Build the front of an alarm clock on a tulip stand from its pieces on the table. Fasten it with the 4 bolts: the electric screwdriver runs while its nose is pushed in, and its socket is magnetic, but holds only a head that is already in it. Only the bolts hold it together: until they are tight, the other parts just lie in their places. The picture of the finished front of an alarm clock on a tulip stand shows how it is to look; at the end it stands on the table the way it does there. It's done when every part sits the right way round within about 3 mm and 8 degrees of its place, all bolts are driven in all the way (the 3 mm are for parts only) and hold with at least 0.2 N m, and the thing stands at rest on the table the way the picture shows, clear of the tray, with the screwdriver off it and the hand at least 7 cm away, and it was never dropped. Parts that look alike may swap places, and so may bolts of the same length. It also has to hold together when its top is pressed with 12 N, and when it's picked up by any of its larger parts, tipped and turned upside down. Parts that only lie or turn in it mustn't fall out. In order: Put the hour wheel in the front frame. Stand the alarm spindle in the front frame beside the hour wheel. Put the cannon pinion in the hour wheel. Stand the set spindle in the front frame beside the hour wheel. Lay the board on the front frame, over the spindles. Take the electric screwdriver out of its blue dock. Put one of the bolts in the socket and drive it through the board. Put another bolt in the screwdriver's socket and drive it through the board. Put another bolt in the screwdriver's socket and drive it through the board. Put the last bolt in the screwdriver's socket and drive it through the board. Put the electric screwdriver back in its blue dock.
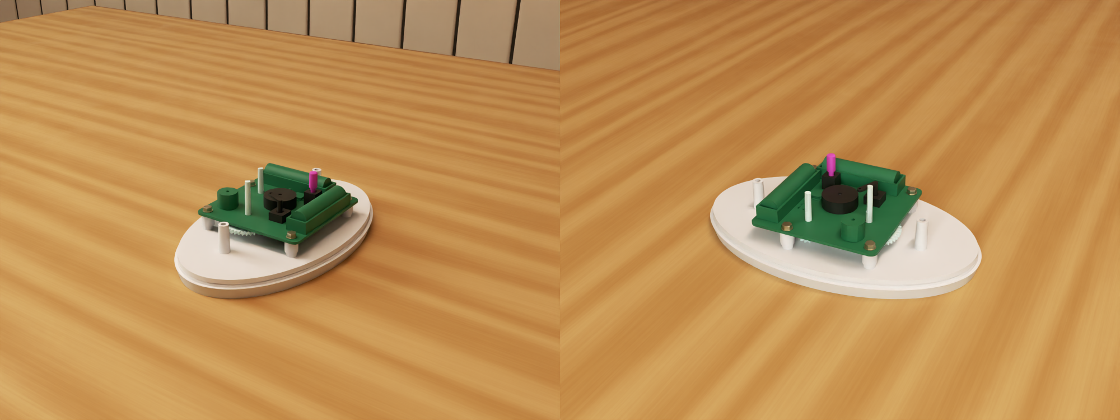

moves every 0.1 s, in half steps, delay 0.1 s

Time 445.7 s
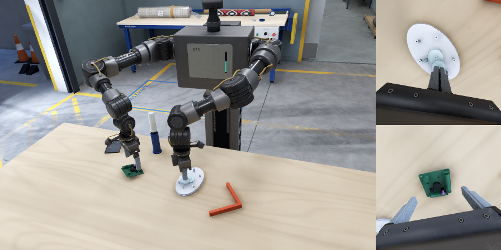C531 R425703507500600500443500582110e391607550 L485705478500600500522500402002e540610484

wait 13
L500500500500498500500
L500502500500494500500
L500502500500494500500
L500502500
L500502500
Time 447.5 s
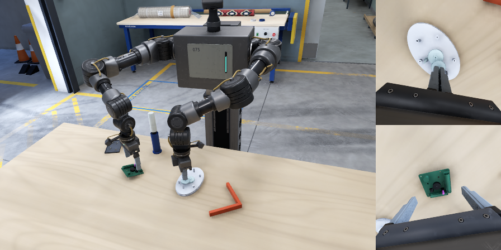C531 R425703507500600500443500582110e391607550 L485705478500600500525500403002e540610484

L500504500
hold
L500502498
L500502498
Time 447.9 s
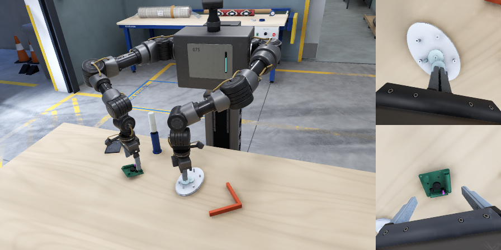C531 R425703507500600500443500582110e391607550 L485706478500600501525500403002e540611484

L500502500
L500502500
L500502500
hold
